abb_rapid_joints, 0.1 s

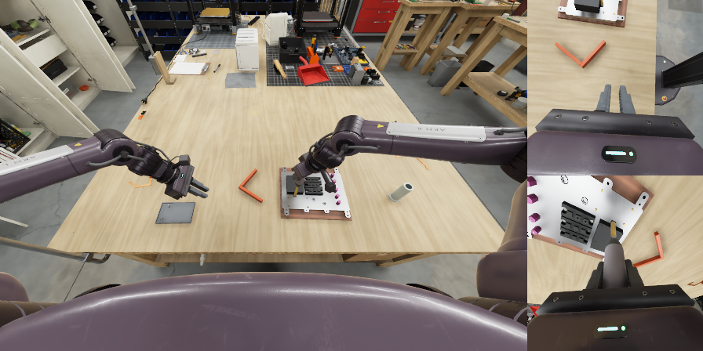R joints 96 46 -113 109 -52 -14 119, 513 -136 176, 32 19 -93, -50 87 0, 36. L joints 87 70 -106 107 -52 21 -141, 435 210 178, 0 -56 -83, -100 0 0, 15. Torso joints 782. Base. Head 0 55. Camera 129 1 722, 57 0 -82, 0 -100 0
T_ROB_R: MoveAbsJ [95.8,46.0,-113.3,109.2,-51.5,-13.9,119.3], vmax, fine, tool0;
T_ROB_R: g_MoveTo 35.8;
T_ROB_L: MoveAbsJ [87.1,70.1,-105.9,107.4,-51.7,20.5,-141.0], vmax, fine, tool0;
T_ROB_L: g_MoveTo 14.7;
Set_torso [782.2];
Set_base [0.0,0.0,0.0];
Set_head [-0.1,54.9];

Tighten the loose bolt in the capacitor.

T_ROB_R: MoveAbsJ [95.6,45.9,-113.3,109.1,-51.5,-14.1,119.3], vmax, fine, tool0;
T_ROB_R: g_MoveTo 0.0;
Set_base [0.0,0.1,0.0];
